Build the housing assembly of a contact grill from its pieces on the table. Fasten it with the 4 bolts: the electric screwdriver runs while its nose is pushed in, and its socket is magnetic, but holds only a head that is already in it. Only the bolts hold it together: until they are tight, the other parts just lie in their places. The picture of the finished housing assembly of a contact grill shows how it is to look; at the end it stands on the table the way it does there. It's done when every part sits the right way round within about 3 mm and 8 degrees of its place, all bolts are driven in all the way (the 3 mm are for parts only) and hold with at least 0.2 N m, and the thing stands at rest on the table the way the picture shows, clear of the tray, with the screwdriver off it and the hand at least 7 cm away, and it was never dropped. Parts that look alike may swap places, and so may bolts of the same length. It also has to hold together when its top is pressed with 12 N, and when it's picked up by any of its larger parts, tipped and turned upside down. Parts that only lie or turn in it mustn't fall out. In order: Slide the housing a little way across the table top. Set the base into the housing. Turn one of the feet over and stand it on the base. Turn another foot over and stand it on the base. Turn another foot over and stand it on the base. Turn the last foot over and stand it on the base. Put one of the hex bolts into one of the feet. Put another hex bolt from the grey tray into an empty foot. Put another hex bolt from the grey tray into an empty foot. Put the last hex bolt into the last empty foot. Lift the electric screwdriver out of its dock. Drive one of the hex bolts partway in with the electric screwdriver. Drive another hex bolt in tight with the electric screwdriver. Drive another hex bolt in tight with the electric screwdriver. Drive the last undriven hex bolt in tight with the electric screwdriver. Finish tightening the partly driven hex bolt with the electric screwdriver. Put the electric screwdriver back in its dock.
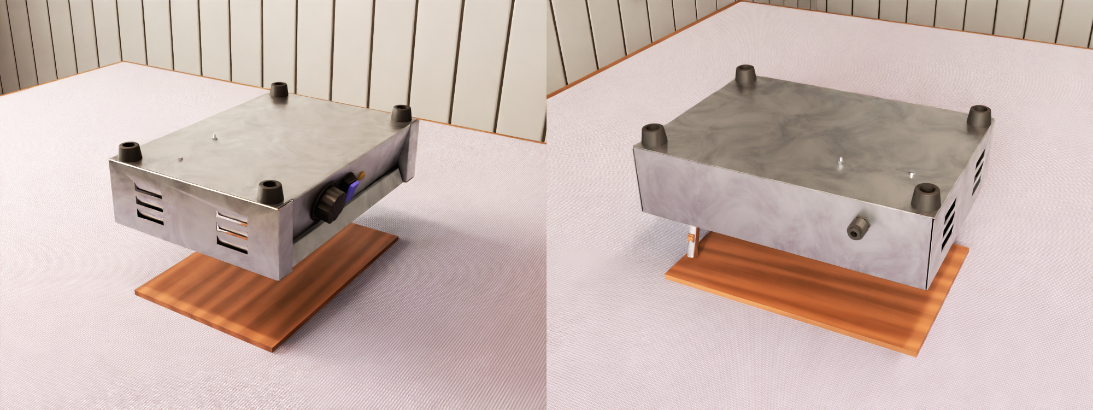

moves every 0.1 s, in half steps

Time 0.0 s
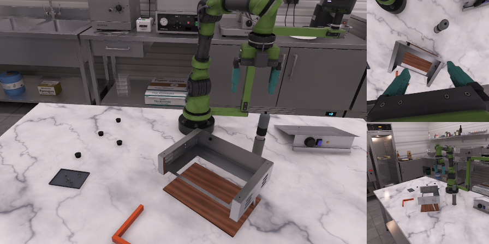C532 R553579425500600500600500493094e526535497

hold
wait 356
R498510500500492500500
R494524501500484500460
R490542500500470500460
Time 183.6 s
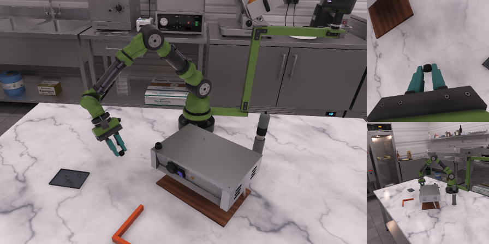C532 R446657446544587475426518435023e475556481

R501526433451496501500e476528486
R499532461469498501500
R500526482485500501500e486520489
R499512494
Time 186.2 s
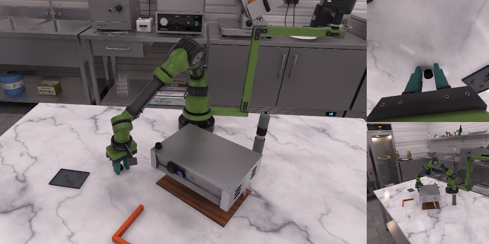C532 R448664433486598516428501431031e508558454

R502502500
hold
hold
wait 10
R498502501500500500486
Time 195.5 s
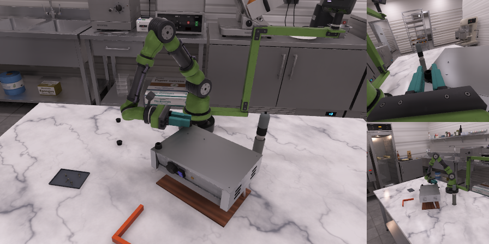C532 R511620450598504479479500402022e485549481

R498510500
R500504500500500500515
R500500500500500500511
hold
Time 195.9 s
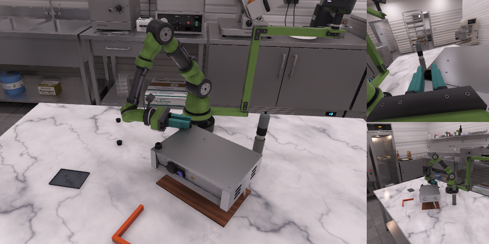C532 R511622450598504479479500402022e484550480

R500500500
hold
hold
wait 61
R500498500
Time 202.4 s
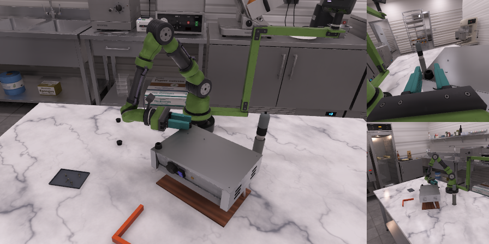C532 R511622450598504479479500402033e484550480

R500482502502500500500
R497462503503500503500
R478456517515502516500
R455458533528502531507
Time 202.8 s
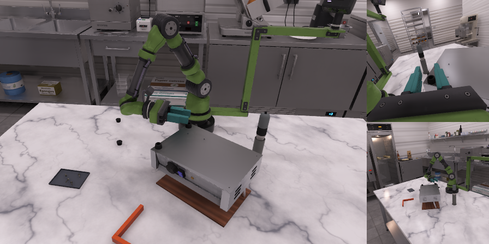C532 R509615452597510479479504402033e490545486

R443466542536504541500
R438476547540506548500
R439486552540506550500
R439494552540506550500
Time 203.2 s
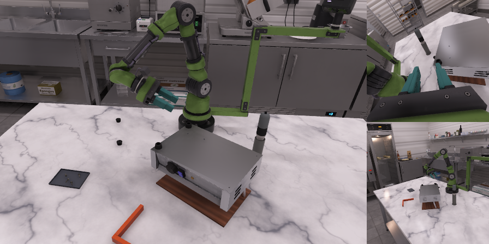C532 R495609462586549484470523407040e504537498

R437498551539506552500
R434502553537508552500
R432506554537510552500
R432510554537512552500
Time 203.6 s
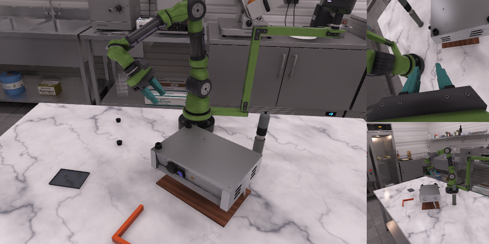C532 R481610474559581499452533419040e513535505

R432516556537512552500
R429522559537514552500
R424530562536518549500
R421538566534520547500
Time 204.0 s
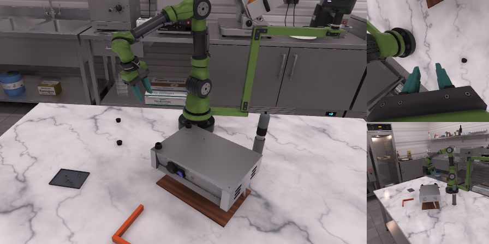C532 R465614487525595519430531435040e517534508

R421546566533520543500
R423552564532520538500
R426558561529520533500
R431562558526520531500
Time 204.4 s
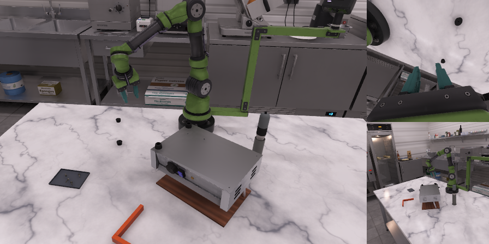C532 R447625501502592540414521454040e510535503

R438566555524520528500
R443568552525520526500
R449570552523520526500
R454572549519518523500
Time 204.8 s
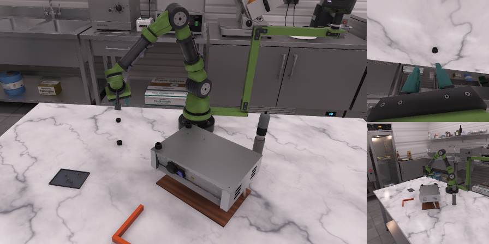C532 R434640513491582556405509471040e496540492

R462570540516514518500
R470566532515512514500e436546458
R483558521510508509500
R493548511503504505500
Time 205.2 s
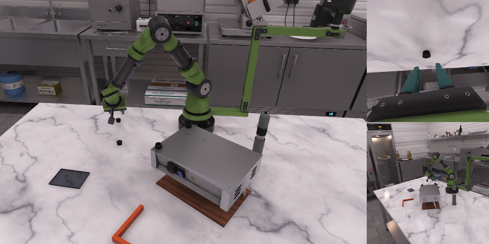C532 R427654520488574566402501481040e482550483

R497526503
R500508502
hold
hold
hold
